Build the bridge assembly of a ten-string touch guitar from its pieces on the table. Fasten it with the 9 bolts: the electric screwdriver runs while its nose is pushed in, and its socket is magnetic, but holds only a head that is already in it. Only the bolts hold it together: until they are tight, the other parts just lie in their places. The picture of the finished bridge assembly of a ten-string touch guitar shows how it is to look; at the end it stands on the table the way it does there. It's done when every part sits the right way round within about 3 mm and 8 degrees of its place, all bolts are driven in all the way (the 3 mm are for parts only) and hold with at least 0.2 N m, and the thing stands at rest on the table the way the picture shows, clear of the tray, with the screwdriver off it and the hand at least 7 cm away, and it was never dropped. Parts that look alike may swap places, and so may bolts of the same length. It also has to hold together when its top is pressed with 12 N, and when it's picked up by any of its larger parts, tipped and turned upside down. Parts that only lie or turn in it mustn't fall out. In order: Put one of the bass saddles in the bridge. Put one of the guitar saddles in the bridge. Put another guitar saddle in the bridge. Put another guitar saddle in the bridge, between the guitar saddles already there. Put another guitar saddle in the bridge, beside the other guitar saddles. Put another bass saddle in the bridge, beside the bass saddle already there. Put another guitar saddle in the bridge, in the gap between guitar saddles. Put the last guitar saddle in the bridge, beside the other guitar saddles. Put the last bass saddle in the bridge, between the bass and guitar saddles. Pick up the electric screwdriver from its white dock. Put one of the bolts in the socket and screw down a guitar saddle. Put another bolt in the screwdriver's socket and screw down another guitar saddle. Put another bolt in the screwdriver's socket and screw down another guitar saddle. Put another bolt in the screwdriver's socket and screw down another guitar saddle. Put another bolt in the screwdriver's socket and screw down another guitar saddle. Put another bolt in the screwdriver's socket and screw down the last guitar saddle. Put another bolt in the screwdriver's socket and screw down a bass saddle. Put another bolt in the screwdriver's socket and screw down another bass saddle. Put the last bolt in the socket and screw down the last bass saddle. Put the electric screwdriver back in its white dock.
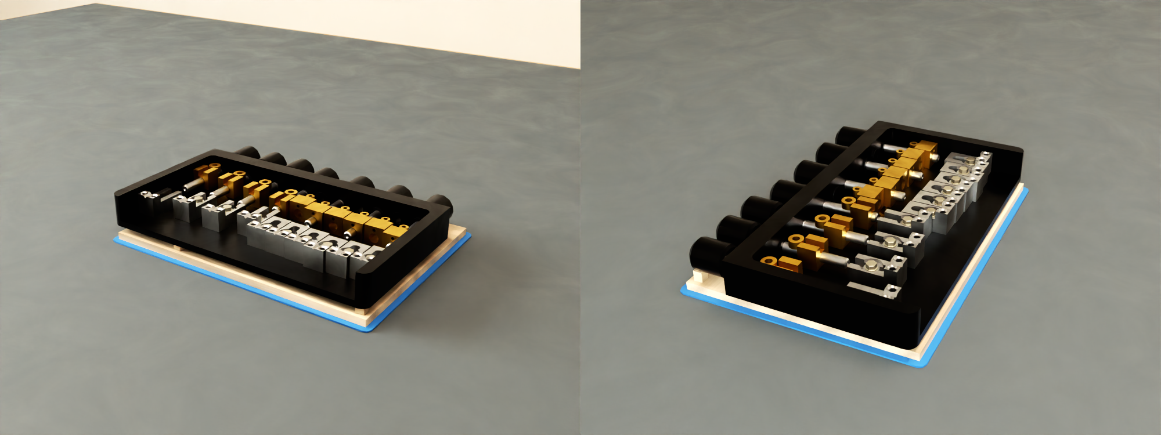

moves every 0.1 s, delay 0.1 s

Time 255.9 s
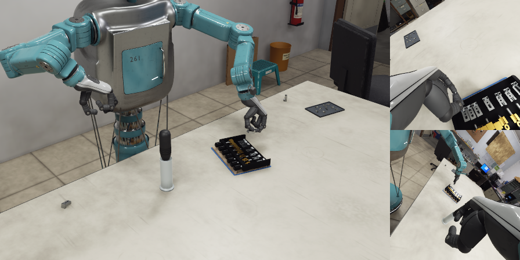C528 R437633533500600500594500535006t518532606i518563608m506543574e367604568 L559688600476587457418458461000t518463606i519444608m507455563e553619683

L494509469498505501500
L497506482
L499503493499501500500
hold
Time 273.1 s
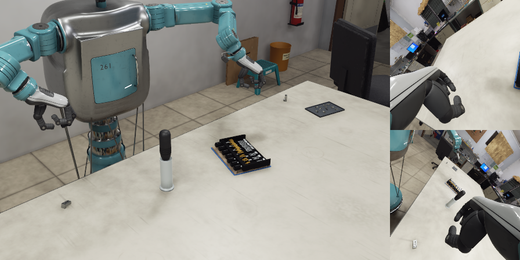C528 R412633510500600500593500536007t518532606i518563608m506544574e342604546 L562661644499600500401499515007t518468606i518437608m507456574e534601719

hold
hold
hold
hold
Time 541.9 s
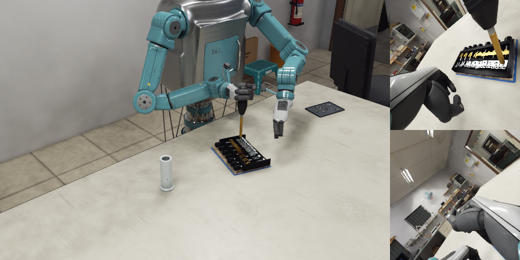C528 R562644597594489468468494406000t537565602i519534573m505533572e457668630 L582687595500600500522500598003t518466607i518440608m506457574e611638687

R500499501
R500502500m501511485
R500503500i503510483
hold
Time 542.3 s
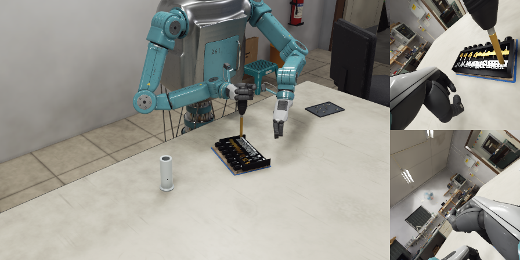C528 R562644597594488468467493406000t537565602i519534573m506533572e457668630 L582687595500600500522500598003t518466607i518440608m506457574e611638687

hold
Rm500511485
hold
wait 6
R500498500
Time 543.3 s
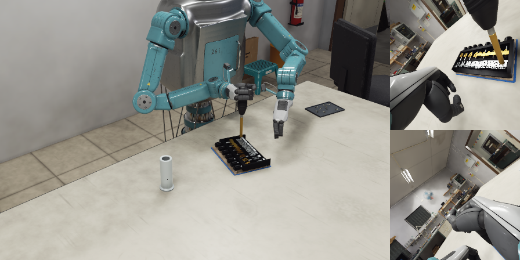C528 R562644598594489468468493406000t537565602i520534573m506533572e457668630 L582687595500600500522500598003t518466607i518440608m506457574e611638687

R500497500
R500496500
R500497501
R500501501t497503499
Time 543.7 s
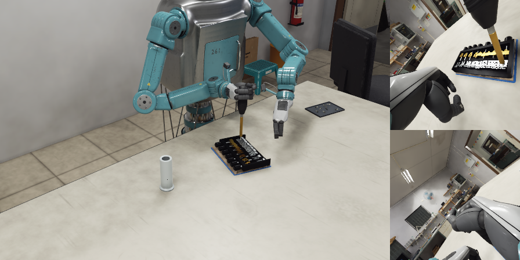C528 R562643598594489468468493406000t537565602i520534573m506533572e457668630 L582687595500600500522500598003t518466607i518440608m506457574e611638687

R500503501
R500502500i502510483
R500501500
hold
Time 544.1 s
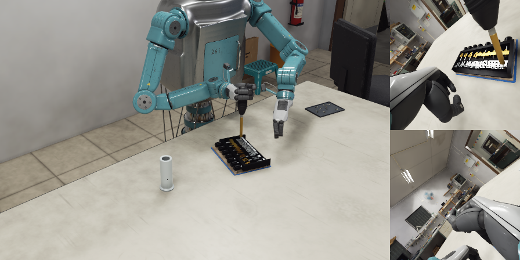C528 R562644598594489468468493406000t537565602i519534573m506533572e457668631 L582687595500600500522500598003t518466607i518440608m506457574e611638687

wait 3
Rt497504498
hold
hold
R500500500
R500498500
R499497500
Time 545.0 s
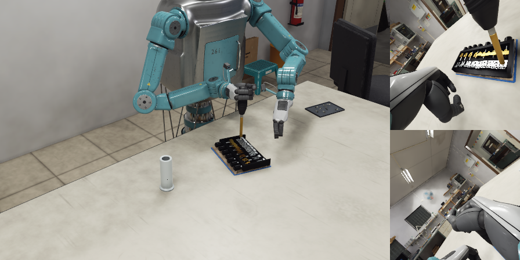C528 R562644598594489468468494406000t536565602i519534573m506533572e457668630 L582687595500600500522500598003t518466607i518440608m506457574e611638687

hold
R499498499m500511485
R499501499i503510483
R499503500e498499497
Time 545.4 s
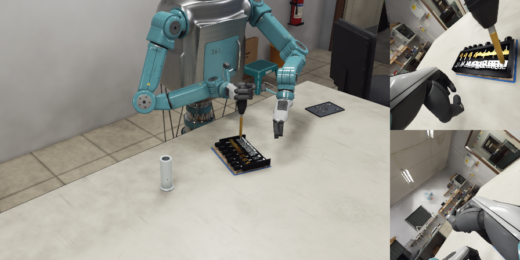C528 R562644597594489468467493406000t536565602i519534573m505533572e457668630 L582687595500600500522500598003t518466607i518440608m506457574e611638687

hold
hold
Rt498504497
hold
hold
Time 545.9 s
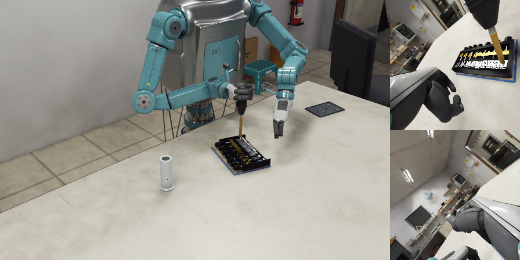C528 R562644598594489468468493406000t537566601i520534573m505533572e457668630 L582687595500600500522500598003t518466607i518440608m506457574e611638687

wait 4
R500500500
R500498500
R500496500t497503499
R501496500
R502498500
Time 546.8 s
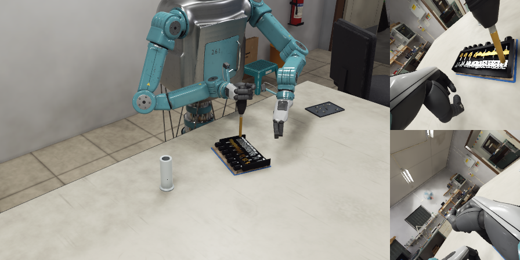C528 R562644598594489468468493406000t537566601i520534573m505533572e457668630 L582687595500600500522500598003t518466607i518440608m506457574e611638687

R502502501
R501503501
hold
hold
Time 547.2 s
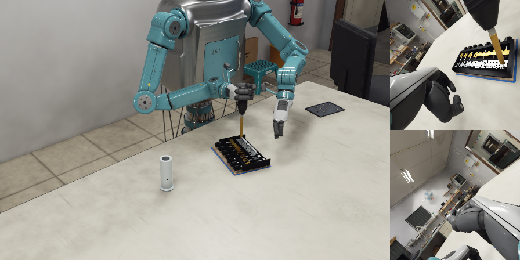C528 R562644598594488468467493406000t537565601i520534573m505533572e457668630 L582687595500600500522500598003t518466607i518440608m506457574e611638687

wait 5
Ri502510483
hold
hold
R500498499
R500497499
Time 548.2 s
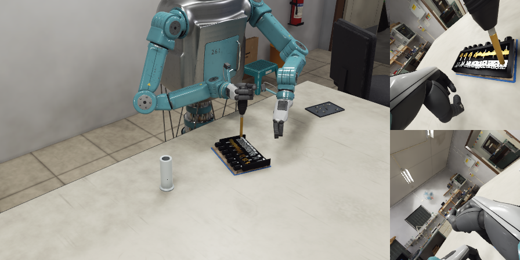C528 R562644598594489468468493406000t536565601i519534573m505533572e457668630 L582687595500600500522500598003t518466607i518440608m506457574e611638687

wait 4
Rm501511485
hold
Ri503510483
hold
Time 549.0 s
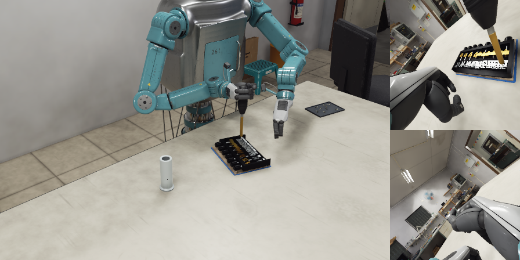C528 R562643598594488468467493406000t536565602i519534573m506533572e458668630 L582687595500600500522500598003t518466607i518440608m506457574e611638687

hold
hold
hold
hold
Rt498503499
Rt498501500m500511485
Rt498500500
hold
hold
hold
hold
hold
hold
hold
hold
hold
hold
hold
hold
hold
hold
hold
Ri502510484
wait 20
Rm500511486
hold
hold
hold
hold
hold
hold
hold
hold
hold
R499499499
R498499499
R498500500
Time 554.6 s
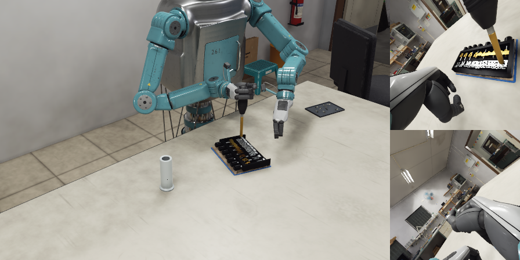C528 R562643597594488468467493406000t537564602i519534573m505533572e457668630 L582687595500600500522500598003t518466607i518440608m506457574e611638687

R499501500
R500502500m501511486
R501502500
hold
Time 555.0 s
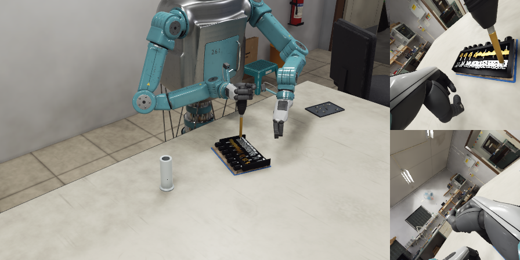C528 R562644597594488468467493406000t537564602i519534573m505533572e457668630 L582687595500600500522500598003t518466607i518440608m506457574e611638687

hold
hold
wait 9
Rm500511486
hold
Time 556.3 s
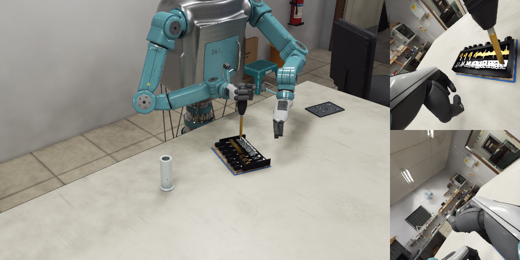C528 R562644597594489468468493406000t537564602i519534573m506533572e457668630 L582687595500600500522500598003t518466607i518440608m506457574e611638687

R500499500
R500498500
R500497500
hold
hold
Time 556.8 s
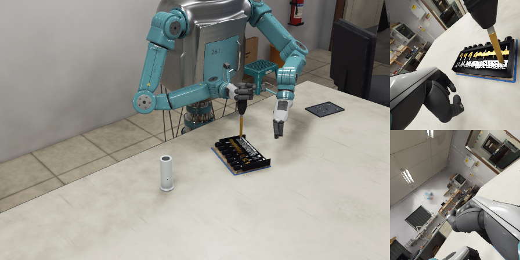C528 R562644597594489468468493406000t537564602i519534573m505533572e457668630 L582687595500600500522500598003t518466607i518440608m506457574e611638687

R499500501
R499501501
R500502501
R501502500
hold
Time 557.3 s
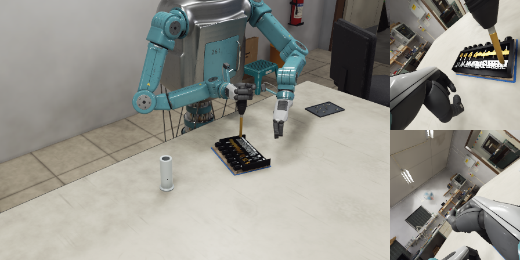C528 R562644598594488468467493406000t537564602i519534573m505533572e457668630 L582687595500600500522500598003t518466607i518440608m506457574e611638687

hold
hold
Rm500511485
hold
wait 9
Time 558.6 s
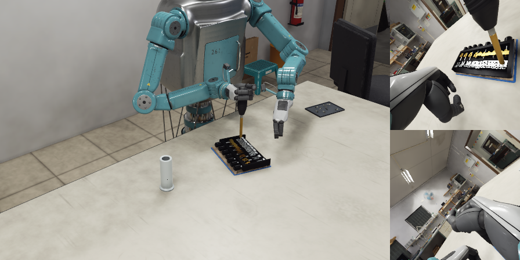C528 R562644598594488468467493406000t537564602i519534573m505533572e457668630 L582687595500600500522500598003t518466607i518440608m506457574e611638687

hold
hold
hold
hold
hold
hold
hold
hold
hold
hold
hold
Rm501511486
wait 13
R499501500
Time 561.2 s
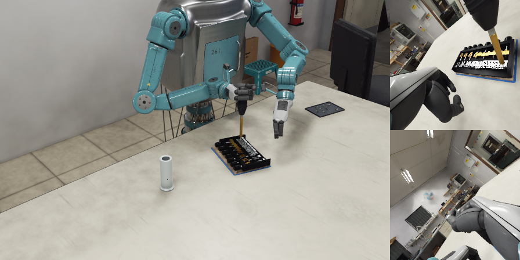C528 R562644598594488468468493406000t537564602i519534573m506533572e457668630 L582687595500600500522500598003t518466607i518440608m506457574e611638687

Rm500511486
R500501501
hold
R500500500
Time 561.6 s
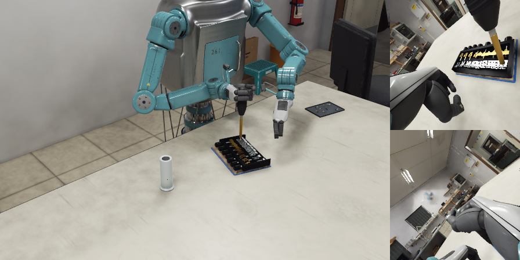C528 R562645598594488468468493406000t537564602i519534573m505533572e457668630 L582687595500600500522500598003t518466607i518440608m506457574e611638687

hold
hold
hold
hold
hold
hold
hold
hold
hold
hold
hold
hold
hold
hold
hold
hold
hold
hold
hold
Rm500511485
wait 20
Rm501511486
hold
hold
hold
R500500501
R499500502
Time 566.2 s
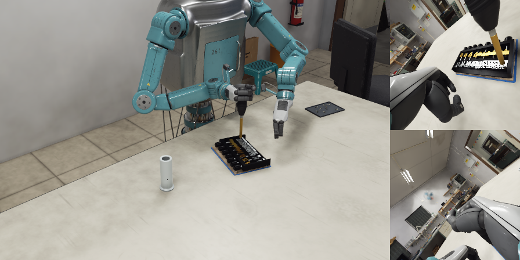C528 R562645598594488468467493406000t537564602i519534573m506533572e457668630 L582687595500600500522500598003t518466607i518440608m506457574e611638687

R498500503
R497500503
R497500501
R497500499
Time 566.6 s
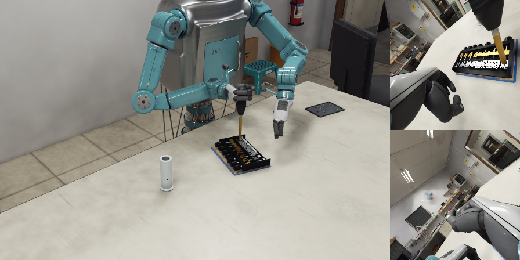C528 R561645599594488468467493406000t537564602i519534573m506533572e456668631 L582687595500600500522500598003t518466607i518440608m506457574e611638687

hold
R500500498
hold
R500501499m500511486
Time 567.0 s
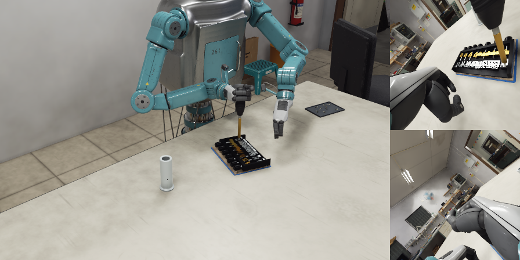C528 R560645598594488468468493406000t537564602i519534573m506533572e455668631 L582687595500600500522500598003t518466607i518440608m506457574e611638687

R500502500
R500503500
hold
hold
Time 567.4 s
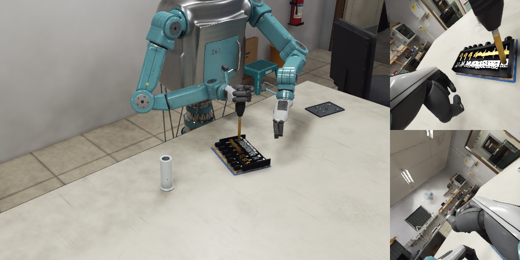C528 R561646598594488468468493406000t537564602i519534573m506533572e455668631 L582687595500600500522500598003t518466607i518440608m506457574e611638687

hold
hold
hold
hold
Rm500511485
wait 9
R500499500
R500497500e500498496
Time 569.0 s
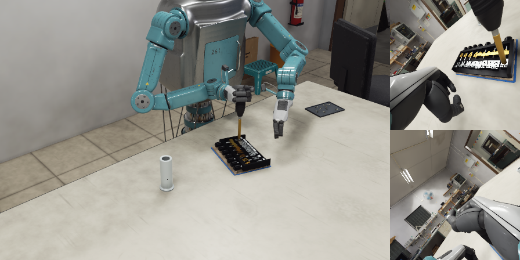C528 R561646598594489468468493406000t537564602i519534573m505533572e455668631 L582687595500600500522500598003t518466607i518440608m506457574e611638687

hold
R500499500
R501501500
R501502500
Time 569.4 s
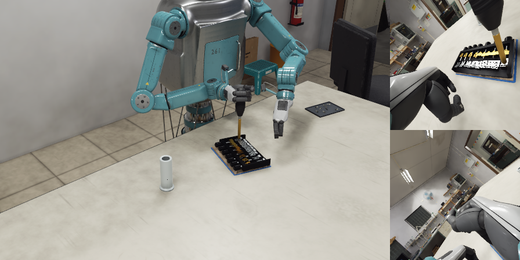C528 R561646598594489468467493406000t537564602i519534573m505533572e455667630 L582687595500600500522500598003t518466607i518440608m506457574e611638687

hold
hold
hold
hold
hold
Ri503510485
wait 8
Ri502510484
R500502500
R500503500
